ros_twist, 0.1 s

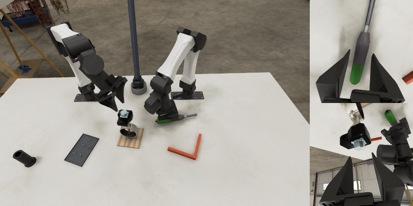R 334 -35 237, 26 59 -77, -92 39 -1, 45. L 241 214 46, -3 17 -98, 98 19 0, 48. Camera 752 130 717, -66 -3 -75, -1 100 -3

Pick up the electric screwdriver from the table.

right_twist: {linear: {x: 0.000, y: 0.000, z: 0.000}, angular: {x: 0.00, y: 0.00, z: 0.00}}
right_gripper: {position: 0.045}
left_twist: {linear: {x: -0.002, y: 0.008, z: -0.053}, angular: {x: 0.00, y: 0.00, z: 0.00}}
left_gripper: {position: 0.048}
